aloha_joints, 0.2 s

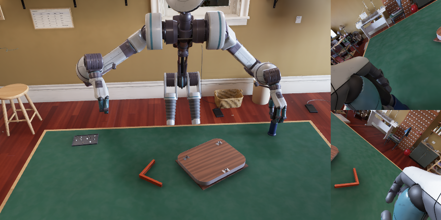R joints 35 57 10 122 62 -88 11, 604 -439 1053, 0 1 -100, 98 22 0, 9, tips 24 37 133, 26 79 135, 9 54 93. L joints -6 40 30 133 35 -74 24, 462 503 871, 4 1 -100, -96 -27 -4, 28, tips 21 -34 153, 34 -83 155, 9 -82 155. Torso joints 476. Base. Camera 1793 -144 1795, -85 0 -53, 2 100 -3
[-0.097, 0.690, 0.523, 2.315, 0.609, -1.300, 0.421, 0.23, 0.021, -0.034, 0.153, 0.034, -0.083, 0.155, 0.009, -0.082, 0.155, 0.603, 1.001, 0.170, 2.121, 1.090, -1.530, 0.198, 0.07, 0.024, 0.037, 0.133, 0.026, 0.079, 0.135, 0.009, 0.054, 0.093, 0.476, 0.000, 0.000, 0.000]

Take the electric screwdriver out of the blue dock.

[-0.099, 0.688, 0.522, 2.315, 0.609, -1.298, 0.420, 0.08, 0.023, -0.054, 0.148, 0.032, -0.071, 0.152, 0.008, -0.070, 0.151, 0.603, 1.002, 0.170, 2.121, 1.090, -1.530, 0.198, 0.07, 0.024, 0.037, 0.133, 0.026, 0.079, 0.135, 0.009, 0.054, 0.093, 0.476, 0.000, 0.000, 0.000]
